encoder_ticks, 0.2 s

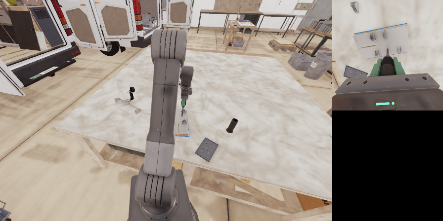R joints 17 44 74 0 62 88, 575 -222 174, 0 0 -100, 97 -26 0, 33. Torso joints 449. Base. Camera -85 -12 736, 72 -10 -68, -13 -99 0
2238,2548,2893,2053,2752,3053,33,449,0,0,2048

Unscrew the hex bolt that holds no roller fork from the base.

2238,2551,2895,2053,2747,3053,0,449,0,0,2048
